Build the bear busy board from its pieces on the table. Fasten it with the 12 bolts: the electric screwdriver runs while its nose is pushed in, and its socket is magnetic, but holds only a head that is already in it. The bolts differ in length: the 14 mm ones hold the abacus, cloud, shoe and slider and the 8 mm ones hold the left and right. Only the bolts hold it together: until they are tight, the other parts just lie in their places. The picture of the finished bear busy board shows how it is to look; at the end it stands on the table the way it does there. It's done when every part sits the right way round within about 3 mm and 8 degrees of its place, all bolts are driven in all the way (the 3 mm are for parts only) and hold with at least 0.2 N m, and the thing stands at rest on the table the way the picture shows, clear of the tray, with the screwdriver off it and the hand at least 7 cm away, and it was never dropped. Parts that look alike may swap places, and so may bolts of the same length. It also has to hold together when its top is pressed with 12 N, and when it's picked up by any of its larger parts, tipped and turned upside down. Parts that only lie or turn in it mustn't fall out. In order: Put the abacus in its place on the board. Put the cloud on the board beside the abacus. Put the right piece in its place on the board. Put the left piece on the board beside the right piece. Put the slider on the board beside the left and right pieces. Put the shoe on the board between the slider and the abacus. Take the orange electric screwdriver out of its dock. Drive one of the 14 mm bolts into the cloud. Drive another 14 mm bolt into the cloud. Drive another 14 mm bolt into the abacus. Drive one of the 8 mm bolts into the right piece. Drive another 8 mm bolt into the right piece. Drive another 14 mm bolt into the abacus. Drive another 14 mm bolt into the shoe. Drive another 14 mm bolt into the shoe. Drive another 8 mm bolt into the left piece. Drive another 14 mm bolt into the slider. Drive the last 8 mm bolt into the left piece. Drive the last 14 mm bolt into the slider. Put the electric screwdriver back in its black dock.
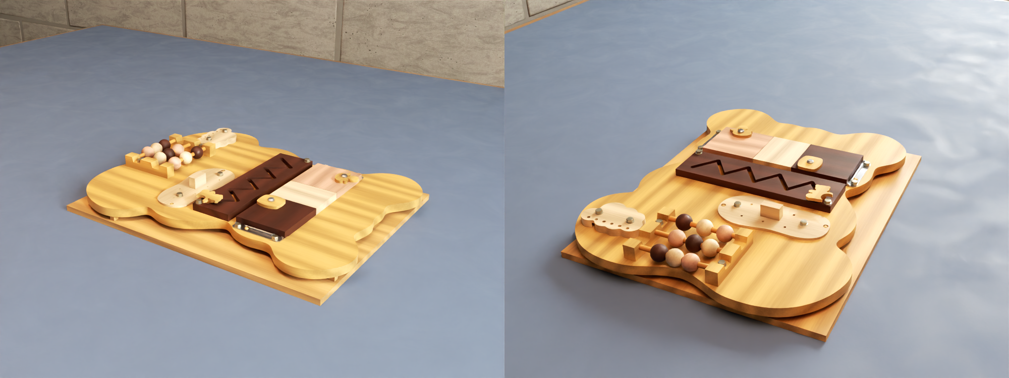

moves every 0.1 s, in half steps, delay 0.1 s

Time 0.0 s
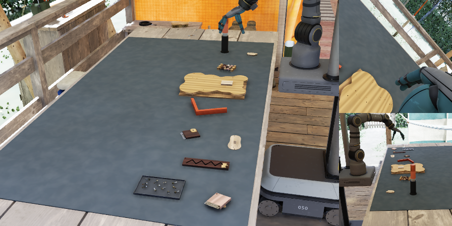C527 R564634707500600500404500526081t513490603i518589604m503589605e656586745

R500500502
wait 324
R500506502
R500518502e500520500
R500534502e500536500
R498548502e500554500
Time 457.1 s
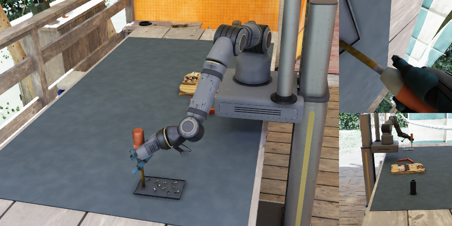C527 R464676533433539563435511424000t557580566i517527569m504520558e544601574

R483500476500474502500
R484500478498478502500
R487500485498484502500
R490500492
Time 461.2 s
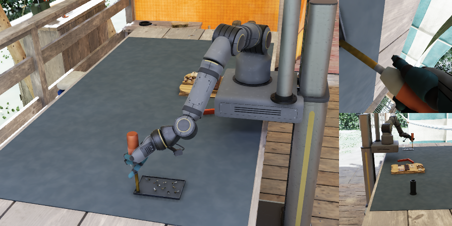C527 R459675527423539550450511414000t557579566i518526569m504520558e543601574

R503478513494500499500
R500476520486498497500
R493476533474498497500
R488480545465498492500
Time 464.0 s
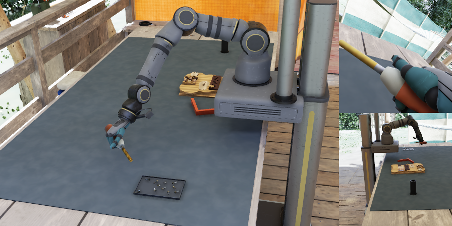C527 R450690556505594466416486447000t557579566i518526569m504520558e510601631

R530508511503520460500
R533504509506520460500
R535502509506522460500
R537500508508524463500
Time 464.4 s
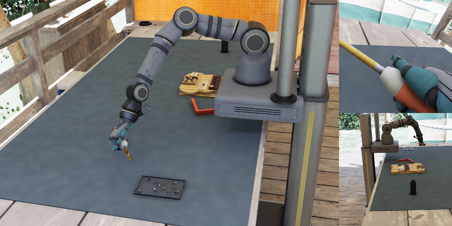C527 R456693558525590465410509458000t557579566i518526569m504520558e511601631

R540496506509528465500
R540492503511528468500
R542490503511530468500
R543490501511530470500
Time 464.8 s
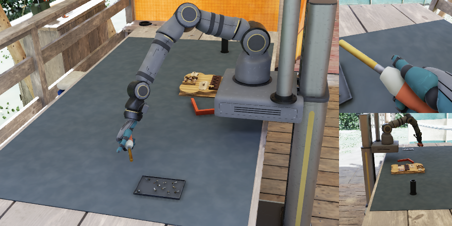C527 R463692558539585464409531474000t557579566i518526569m504520558e512595626

R543488499513532470500
R544486495514534472500
R545484491514536474500
R546484487513536478500
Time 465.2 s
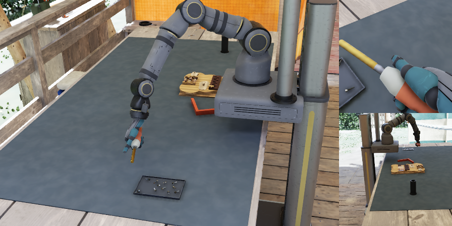C527 R472691558547579461413550495000t557579566i518526569m504520558e516589619

R546484485512536480500
R545486481512538480500
R543486479512540482500e525478458
R542490474514540484500
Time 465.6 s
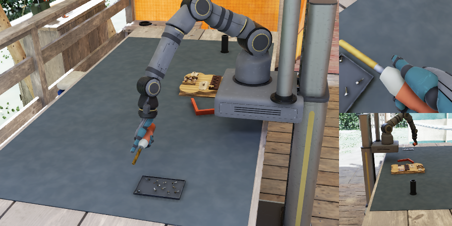C527 R480688554548576456423561519000t557579566i518526569m504520558e521584611

R543492470513540486500
R542500466513542486500
R541506464511542488500
R537514461510542490500
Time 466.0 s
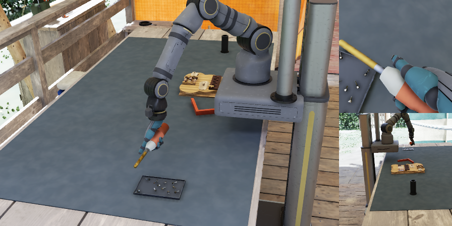C527 R488687548543575450437565543000t557579566i518526569m504520558e526581603

R535520459512542492500
R534526456511544494500
R530526453511544496500
R528526453511544496500
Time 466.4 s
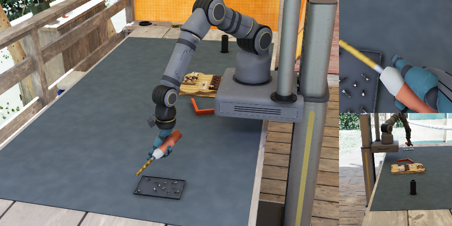C527 R494691540533576444455565562000t557579566i518526569m504520558e530584594

R527520451511544498500
R521514458508536500500
R514506474506522501500
hold
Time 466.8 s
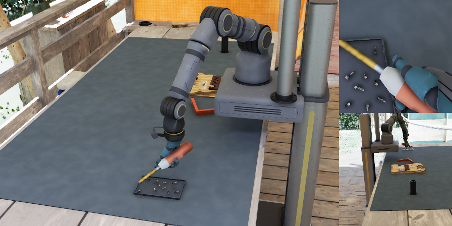C527 R498696531519579442475561575000t557579566i518526569m504520558e535589584

hold
hold
hold
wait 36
R500504500
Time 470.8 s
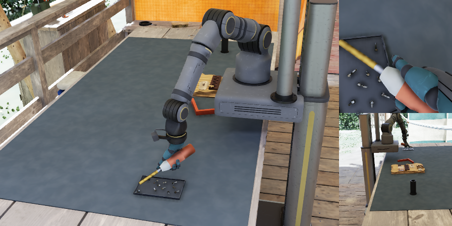C527 R499696530517580442478560577000t557579566i518526569m504520558e536590583

R500516498502496498500
R503524497
R501522496502496498500
R500512498
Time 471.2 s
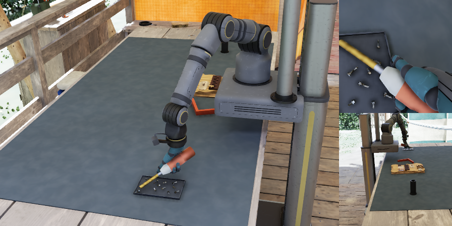C527 R499699529518580444477559577000t557579566i518526569m504520558e535593582

hold
R500500502
hold
hold
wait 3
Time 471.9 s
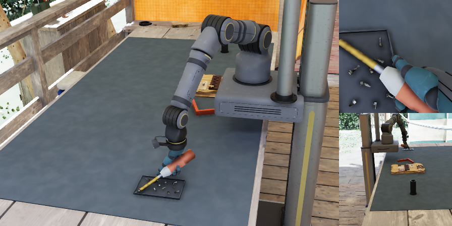C527 R499701529519581444476559577000t557579566i518526569m504520558e535595581

hold
hold
R500496502500500498500
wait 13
R498498502
R496498499
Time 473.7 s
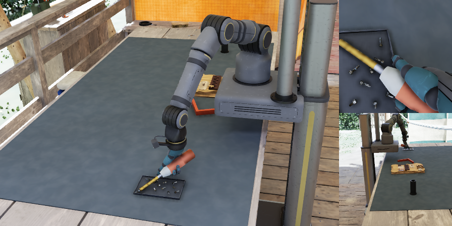C527 R499701529519580444477559577000t557579566i518526569m504520558e535595581

hold
R496498501
R496496501
hold
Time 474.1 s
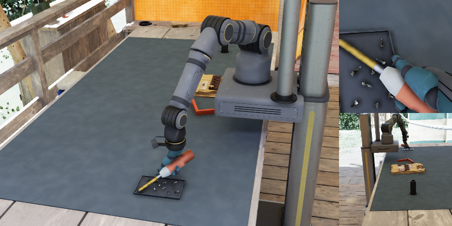C527 R498701528519580444477559577000t557579566i518526569m504520558e535595581

R496498501506498501500
R495500503511494504500
R495500505519492508500
R495500505522490511500
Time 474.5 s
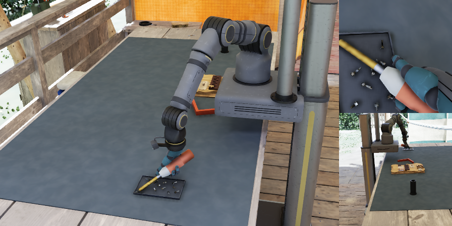C527 R498701529518583447474556579000t557579566i518526569m504520558e536596580

R497502505524488511500
R494502507524488511500
R494500507524488511500
R494500507524488511500
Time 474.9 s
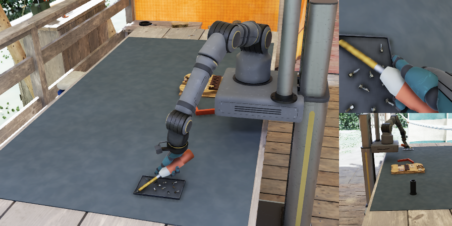C527 R498702530515591461465542584000t557580566i518526569m504520558e539599576

R496500507524488511500
R496500507524488511500
R495498505524488513500
R496500507524488513500
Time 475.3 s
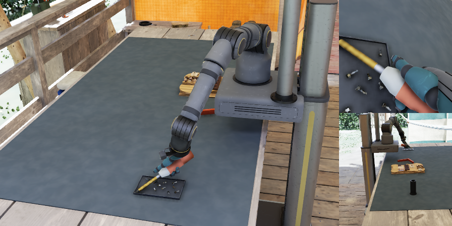C527 R497702532510596476457527586000t557580566i518527569m504520558e543603573

R496498507524488511500
R496500507524490511500
R496498507524490511500
R496500507524490511500
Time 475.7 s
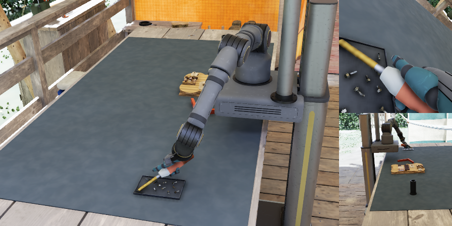C527 R496703533504599490450510586000t556580566i518527569m504520558e546608570

R497498505519492508500
hold
R499498504
hold
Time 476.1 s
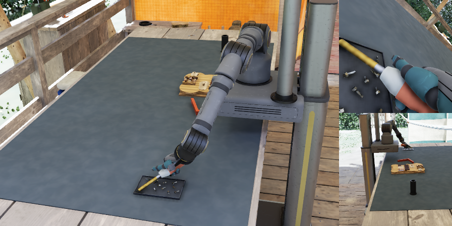C527 R496703534499600501446499584000t556580566i518527569m504520558e549613569

hold
hold
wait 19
R499496504
R499494504
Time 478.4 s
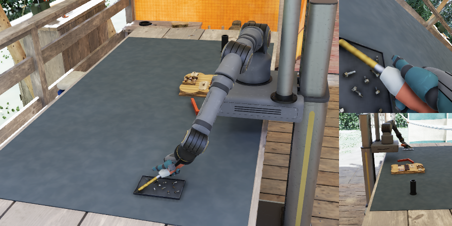C527 R496703534499600501446499584000t557580566i518527569m504520558e549613569

R503494507
R505492507
R509488508
R507474506
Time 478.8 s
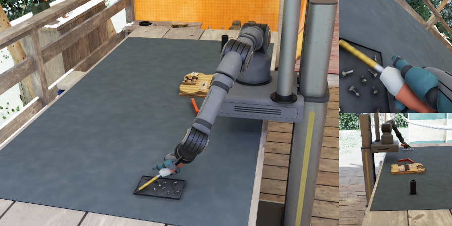C527 R496702535499600501446499584000t557580566i518527569m504520558e549612569

R502446502
R496428499
R496444499
R498472502
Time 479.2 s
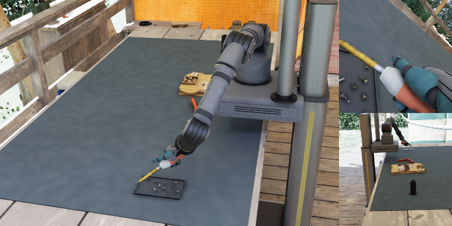C527 R497693535499600500446499584000t557580566i518527569m504520558e550605569

hold
hold
hold
hold
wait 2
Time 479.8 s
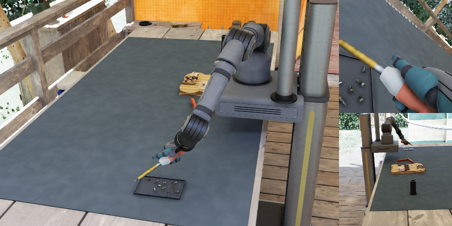C527 R496692535499600501446499584000t557580566i518527569m504520558e550603570

hold
hold
hold
hold
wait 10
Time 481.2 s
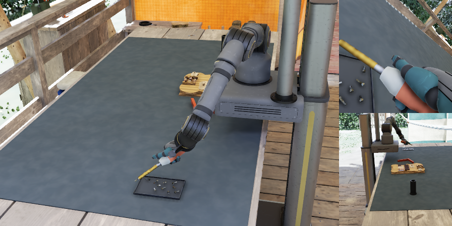C527 R496692535499600501446499584000t557580566i518527569m504520558e550603570

hold
hold
hold
hold
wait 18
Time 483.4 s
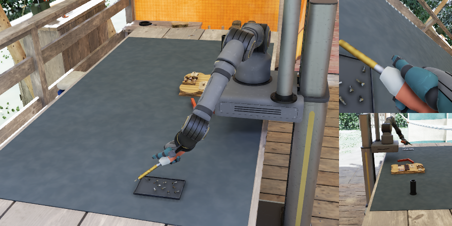C527 R496692535499600501446499584000t557580566i518527569m504520558e550603570

hold
hold
hold
hold
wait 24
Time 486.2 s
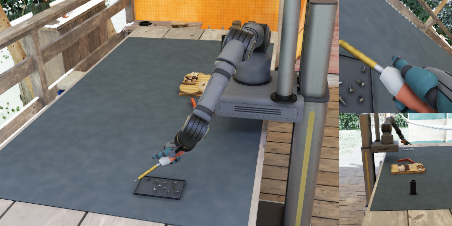C527 R496692535499600501446499584000t557580566i518527569m504520558e550603570

hold
hold
hold
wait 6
R501494506498500498500
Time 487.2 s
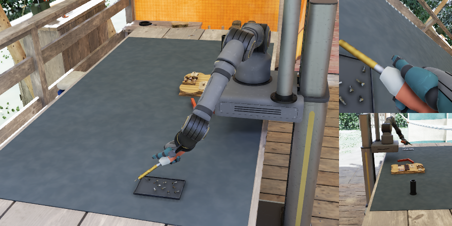C527 R496692535499600501446499584000t557580566i518527569m504520558e550603570

R509478535496508489500
R519458565492516478500
R524442589492520470500
R524436597491520467500
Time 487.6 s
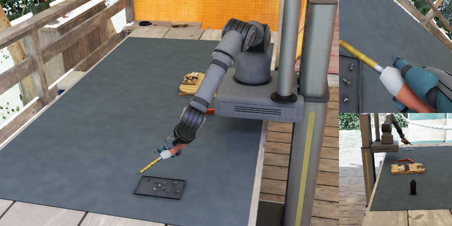C527 R499687542508600497451506587000t557580566i518527569m504520558e550597572

R524436599493520466500
R523438601495518468500
R521442603497516469500
R518446606498514469500
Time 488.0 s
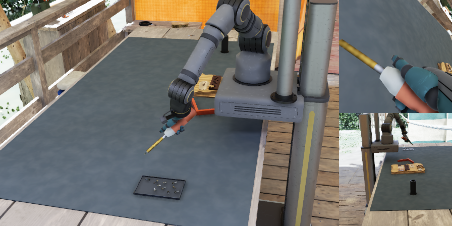C527 R504676559526596490464519592000t557580566i518527569m504520558e547579583

R515450610500510469500
R513454613500508471500
R512456615503506474500
R512458615505502475500
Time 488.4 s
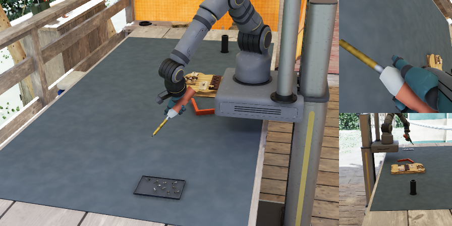C527 R507668578542590487474525593000t557579566i518527569m504520558e546569595

R512460615509498477500
R512464615511496478500
R514468617512494480500
R516470618514492483500
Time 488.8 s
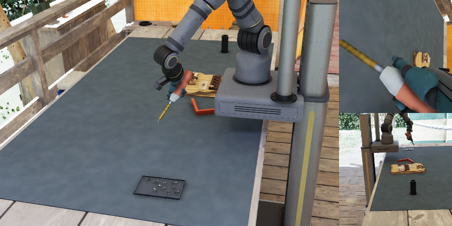C527 R510661599554584492477524594000t557579566i518527569m504520558e546564604

R514474616517490485500
R514476616519488488500
R514480616521486488500
R516482614522484491500
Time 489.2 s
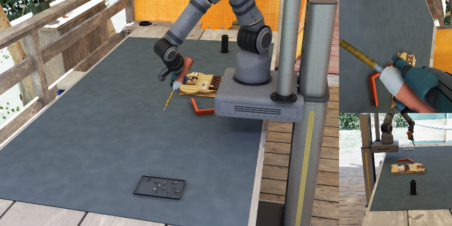C527 R513657619562579503474517595000t557579566i518527569m504520558e548560610

R517484612524484491500
R517486610524484493500
R520488607524486495500
R520490607524486495500
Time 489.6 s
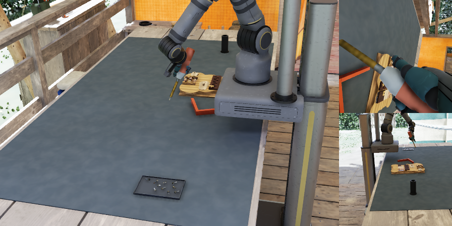C527 R516654640565573519465506594000t557579566i518527569m504520558e549559614

R522494607522488494500
R522496607522490494500
R522498607519494496500
R524498605517496496500
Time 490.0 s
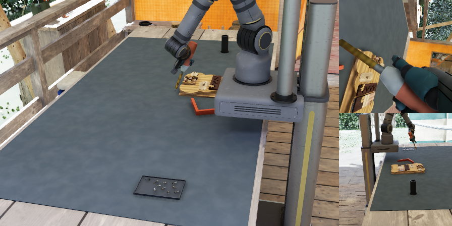C527 R521653659566567532460495591000t557579566i518527569m504520558e549558616

R525500604515498495500
R527502604513502495500
R524504605511506494500
R522506607508510493500
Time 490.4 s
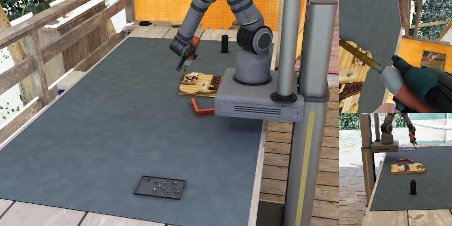C527 R526654678569562538460489591000t557579566i518527569m504520558e545559618

R520506607504514493500
R518504608500518492500
R517506610498522489500
R515508612494526489500
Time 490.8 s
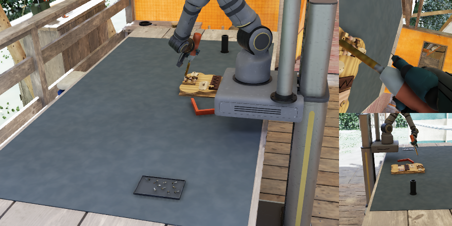C527 R530655696576557531469490594000t557579566i518527569m504520558e536565622

R511510613493528486500
R508512614489530485500
R506516616487532485500
R505518618485532484500
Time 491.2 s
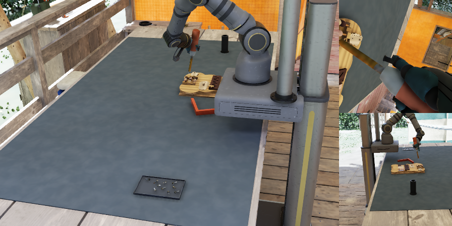C527 R532657716585551513487497599000t557579566i518527569m504520558e525574634

R506520616485532484500
R506522608483530484500
R504530585486524487500
R504534558490516492500
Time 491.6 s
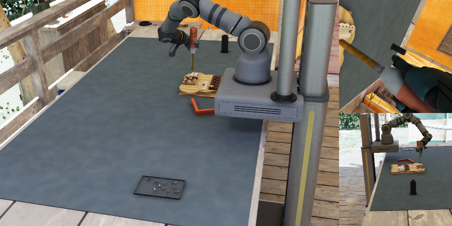C527 R533660735591541490508508599000t557579566i518527569m504520558e520590654

R502526531
R501512513
R500502502500500500500
R500500500
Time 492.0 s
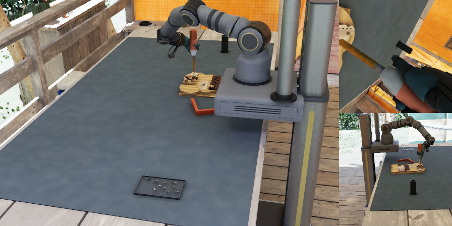C527 R533665740591538484513511599000t557579566i518527569m504520558e520601663

R500498502502500502500
hold
R500498500
hold
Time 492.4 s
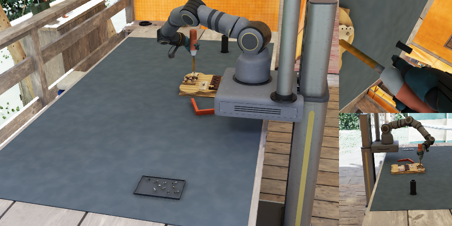C527 R534665741591538484513510599000t557579566i518527569m504520558e520601664

hold
hold
hold
hold
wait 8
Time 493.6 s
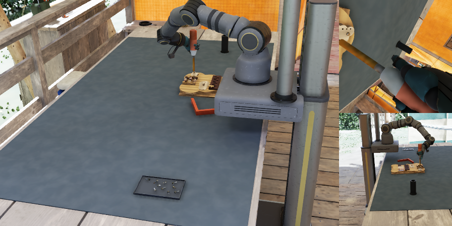C527 R533665740591538484513510599000t557579566i518527569m504520558e520601663

hold
hold
hold
hold
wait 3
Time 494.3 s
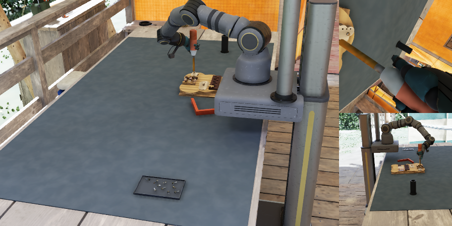C527 R533665740591538484513510599000t557579566i518527569m504520558e520601663

hold
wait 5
R498502498
R497506497
R497508497
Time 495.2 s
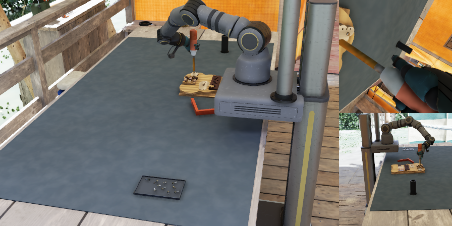C527 R533665740591538484513510599000t557579566i518527569m504520558e520601663

R498510498
R500510498
R500510500
R500510500
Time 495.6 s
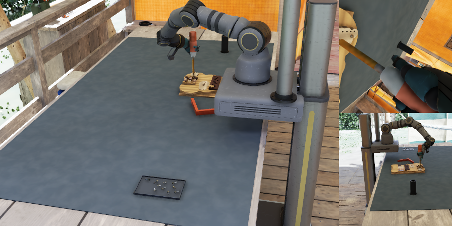C527 R533667740591538484513510599000t557579566i518527569m504520558e520602664

R500498500
hold
hold
hold
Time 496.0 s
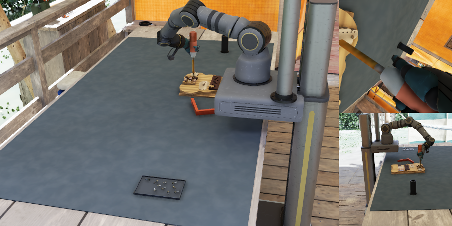C527 R533667740591539484513510599000t557579566i518527569m504520558e520602664

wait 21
R500500500
R500502500
R500504500
R502506500
R502506500
hold
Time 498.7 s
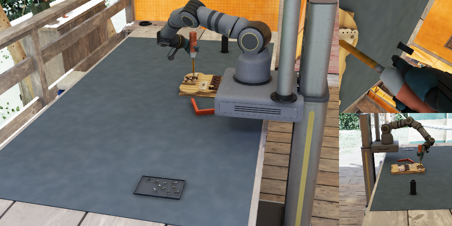C527 R533667740591539484513510599000t557579566i518526569m504520558e520602664

R502504500
R502504500
hold
R500504500
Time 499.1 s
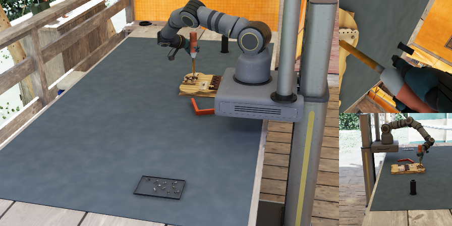C527 R533668740591539484513510599000t557579566i518526569m504520558e520602664

hold
R498506500
hold
R500498500
